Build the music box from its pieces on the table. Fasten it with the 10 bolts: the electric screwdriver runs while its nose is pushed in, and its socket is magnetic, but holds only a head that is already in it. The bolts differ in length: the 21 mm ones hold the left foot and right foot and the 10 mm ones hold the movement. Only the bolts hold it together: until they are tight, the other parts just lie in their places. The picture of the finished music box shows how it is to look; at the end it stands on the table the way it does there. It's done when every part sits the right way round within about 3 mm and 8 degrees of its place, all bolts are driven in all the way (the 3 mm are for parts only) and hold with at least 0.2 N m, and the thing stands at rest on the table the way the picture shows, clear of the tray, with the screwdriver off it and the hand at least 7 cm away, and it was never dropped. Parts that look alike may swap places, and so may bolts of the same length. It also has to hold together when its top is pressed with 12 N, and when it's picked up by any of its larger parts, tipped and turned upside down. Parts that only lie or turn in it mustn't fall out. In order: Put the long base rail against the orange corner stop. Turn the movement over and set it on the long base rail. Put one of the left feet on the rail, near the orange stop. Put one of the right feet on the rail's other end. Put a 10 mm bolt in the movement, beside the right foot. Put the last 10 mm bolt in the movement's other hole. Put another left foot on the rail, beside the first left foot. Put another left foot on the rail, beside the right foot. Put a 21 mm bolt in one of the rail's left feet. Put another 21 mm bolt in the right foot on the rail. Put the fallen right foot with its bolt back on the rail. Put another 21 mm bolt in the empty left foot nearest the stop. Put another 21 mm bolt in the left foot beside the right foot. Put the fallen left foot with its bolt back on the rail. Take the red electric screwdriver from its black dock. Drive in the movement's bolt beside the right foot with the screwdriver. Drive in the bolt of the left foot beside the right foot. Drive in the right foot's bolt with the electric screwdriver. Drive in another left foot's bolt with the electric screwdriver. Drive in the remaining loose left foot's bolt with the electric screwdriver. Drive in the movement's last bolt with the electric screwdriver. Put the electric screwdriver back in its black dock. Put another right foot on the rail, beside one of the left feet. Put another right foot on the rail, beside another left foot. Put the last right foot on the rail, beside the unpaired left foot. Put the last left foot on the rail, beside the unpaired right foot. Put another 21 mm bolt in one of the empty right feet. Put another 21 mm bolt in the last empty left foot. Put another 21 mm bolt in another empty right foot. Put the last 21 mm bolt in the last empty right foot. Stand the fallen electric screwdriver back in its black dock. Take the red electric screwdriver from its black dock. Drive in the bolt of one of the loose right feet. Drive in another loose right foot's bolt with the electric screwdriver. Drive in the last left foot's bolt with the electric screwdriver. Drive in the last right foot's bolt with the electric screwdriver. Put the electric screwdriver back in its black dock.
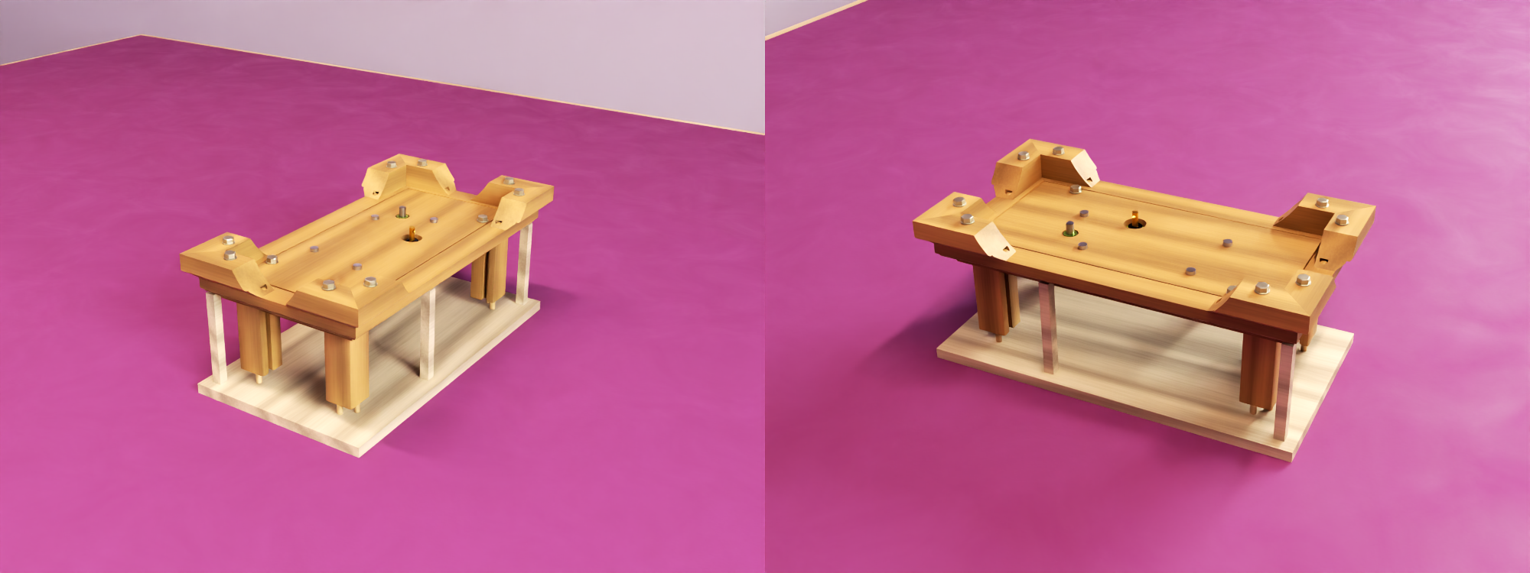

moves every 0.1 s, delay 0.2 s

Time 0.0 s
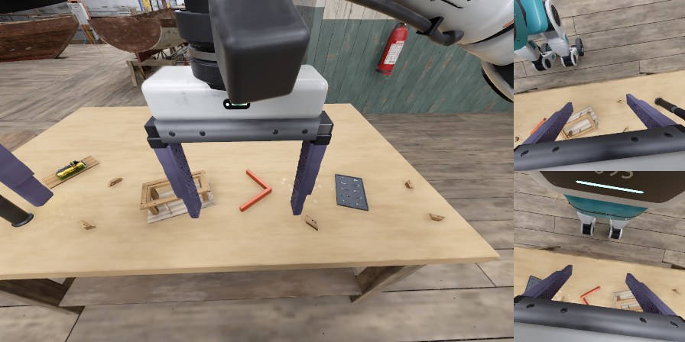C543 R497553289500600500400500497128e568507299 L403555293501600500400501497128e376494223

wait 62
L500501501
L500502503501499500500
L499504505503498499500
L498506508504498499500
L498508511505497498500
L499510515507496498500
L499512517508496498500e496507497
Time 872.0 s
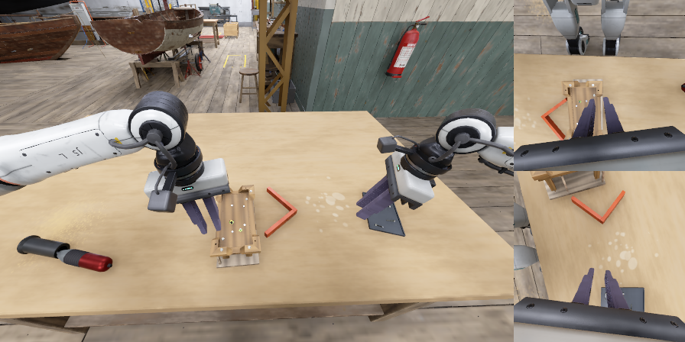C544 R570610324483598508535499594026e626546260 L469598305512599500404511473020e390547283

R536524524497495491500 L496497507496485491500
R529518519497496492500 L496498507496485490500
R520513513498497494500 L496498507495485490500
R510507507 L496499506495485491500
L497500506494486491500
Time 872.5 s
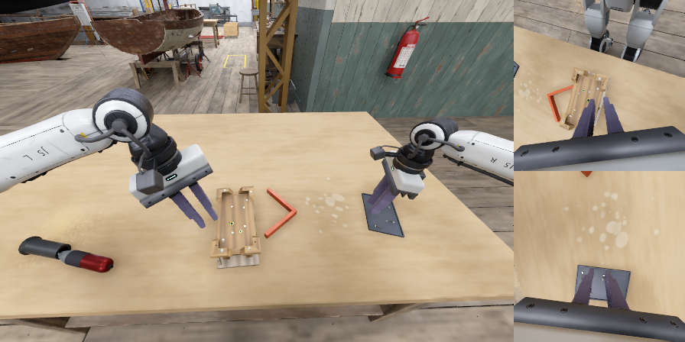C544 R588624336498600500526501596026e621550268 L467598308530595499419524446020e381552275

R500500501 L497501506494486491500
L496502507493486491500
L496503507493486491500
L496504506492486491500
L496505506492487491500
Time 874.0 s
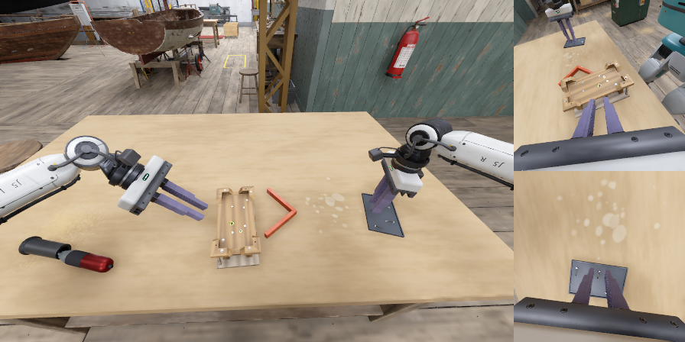C544 R590625337499600500526500597026e620550268 L460609319574567496490505401020e371564258

L499528501
L499523500
L500516500e501502501
L500509500
hold
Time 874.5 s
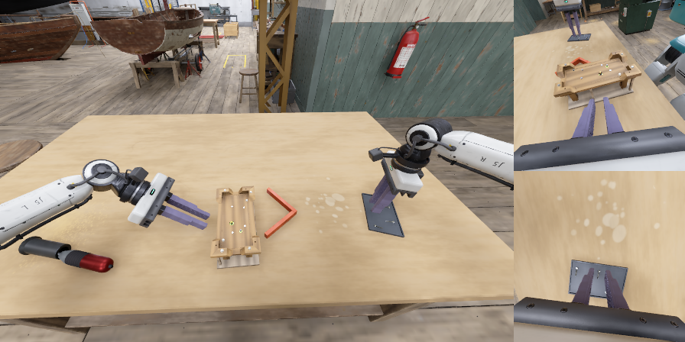C544 R590625337499600500526500597026e620551268 L460622320577564496494501400020e373568257

hold
hold
L500500500
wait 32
R500500500500500500485
hold
hold
hold
hold
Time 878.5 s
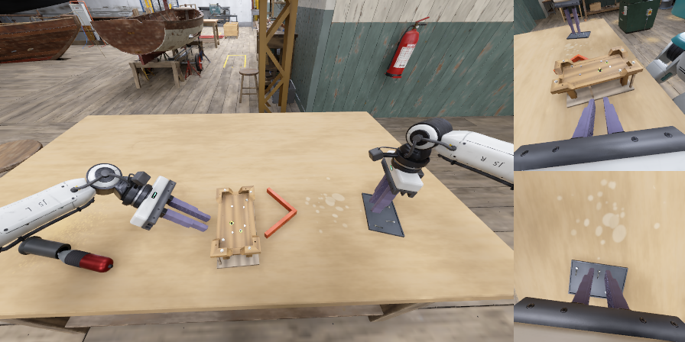C544 R590625337499600500526500597026e620550268 L460623320576564497495501400020e372568257

hold
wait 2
R500502500
R501504500500501500500
R501506500500502500500
R501506500
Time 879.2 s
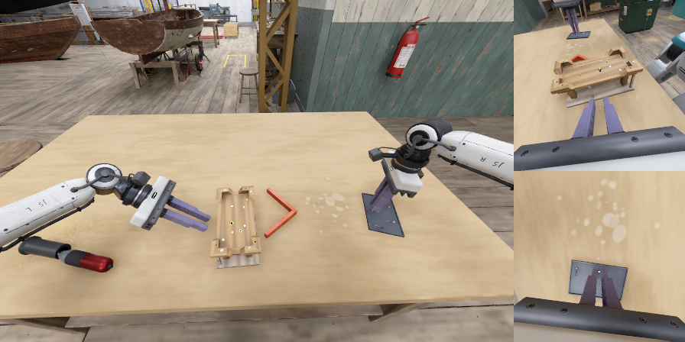C544 R590626337499600500526500596011e620551268 L460623320576564497495501400020e372568257

R500507500500501500500
R500507500
R500507500
R501505500
R500504500
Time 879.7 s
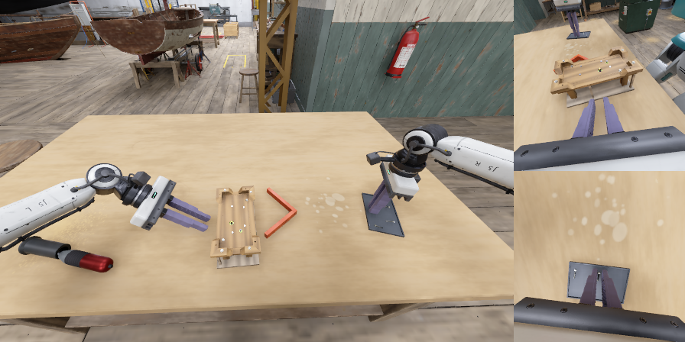C544 R590629337499600500528500596011e620552269 L460623320576564497495501400020e372568257

R500503500
hold
hold
R500501500500500500489
hold
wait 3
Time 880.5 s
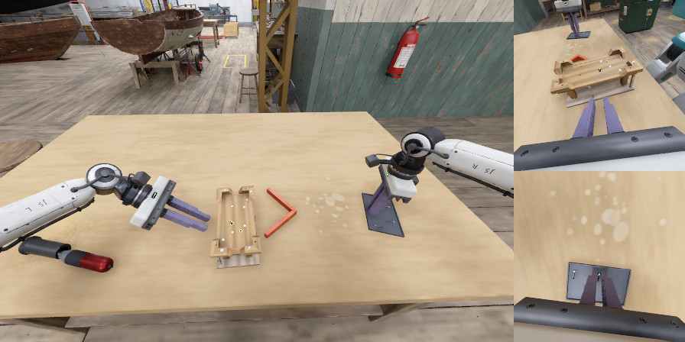C544 R590630337499600500528500596011e620552269 L460623320576564497495501400020e372568257

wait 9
R500500500
R500498500
R501498500
R503499499
R504500499
R504500499
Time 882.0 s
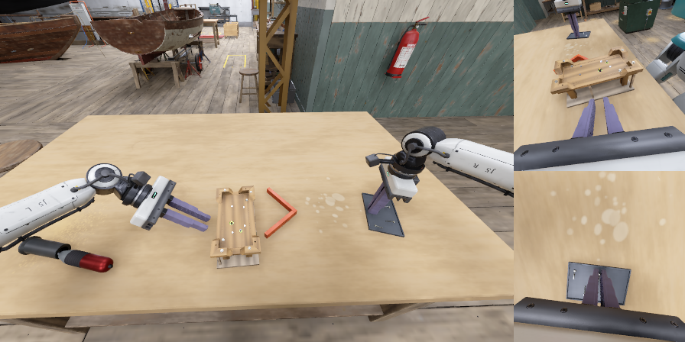C544 R591630337499600500528500596006e620552268 L460623320576564497495501400020e372568257

R503500500
R502501500
hold
R500500500500500500514
R500500500500500500506
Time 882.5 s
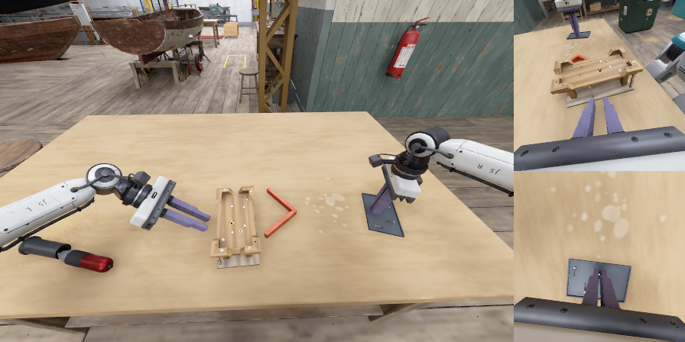C544 R592630336499600500528500596006e621552268 L460623320576564497495501400020e372568257

hold
hold
hold
hold
hold
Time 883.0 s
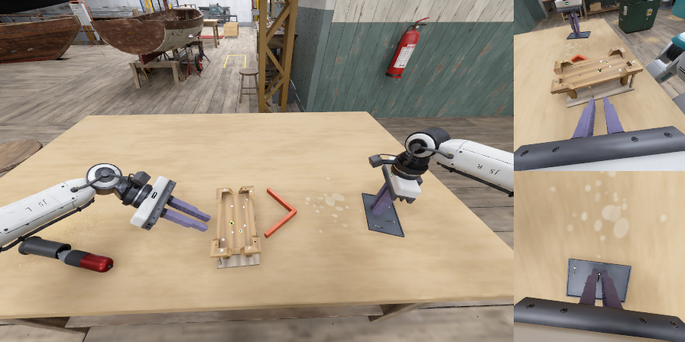C544 R592630336499600500528500596012e621552268 L460623320576564497495501400020e372568257

R499500500
R497499501
R496499501
R496499501
R497501501
R498502501
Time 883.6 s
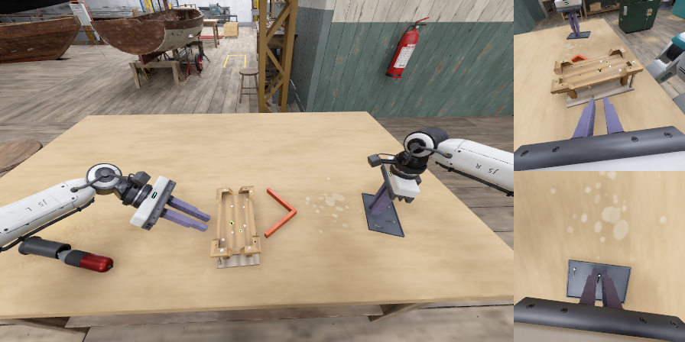C544 R591630337499600500528500596012e620552268 L460623320576564497495501400020e372568257

R500503500
hold
R501501500500500500488
hold
hold
hold
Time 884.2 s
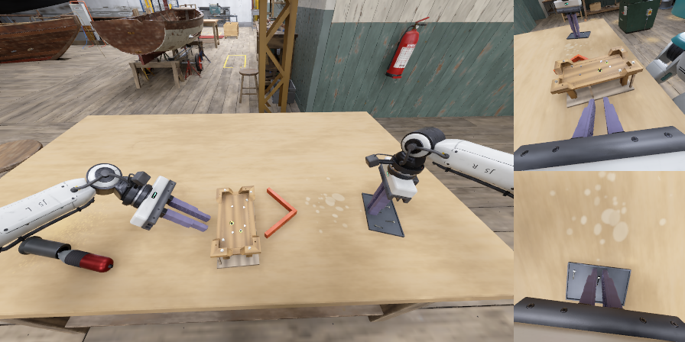C544 R590630337499600500528500596012e620552269 L460623320576564497495501400020e373568257

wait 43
R500500500
R500498500
R499492500
R498485500
R492479500499499502500
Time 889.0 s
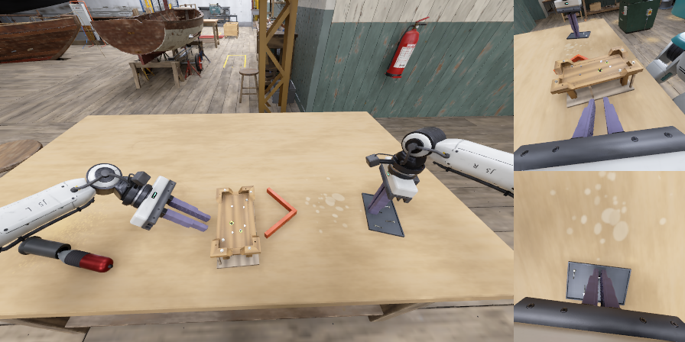C544 R591629337499600500528500596006e620552268 L460623320576564497495501400020e372568257

R482475499498498506500
R468475499498497510500
R457476500498495514500
R451479500497494516500
R449481500497495517500
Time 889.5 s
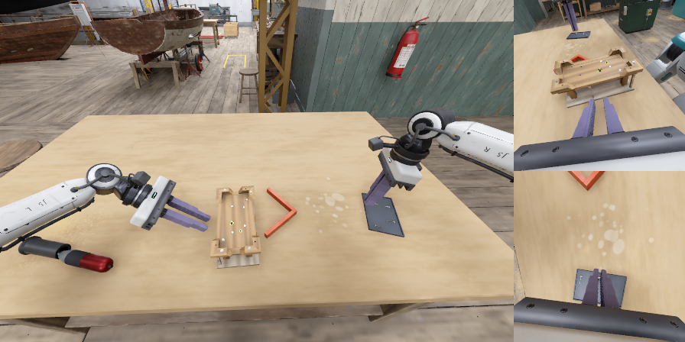C544 R578616337486599497523506597006e619550271 L460623320576564497495501400020e372568257

R448483500498495518500
R448484500499495518500
R449486500499495518500
R449486500499495518500
R449487500499495518500
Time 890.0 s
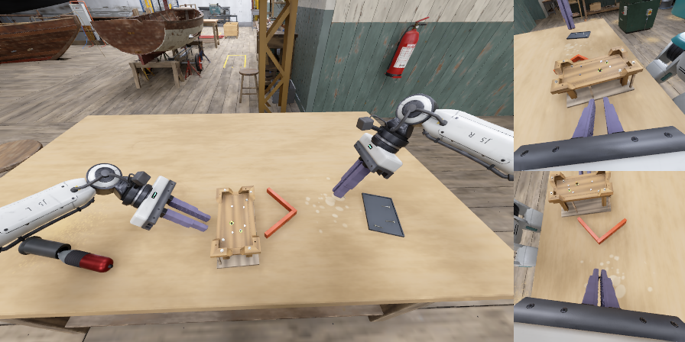C544 R550607337455589491509515598006e614553276 L460623320576564497494501400020e372568257

R449488499500495518500
R449489500501496518500
R449489500501496518500
R449491500500496519500
R450492500500497519500
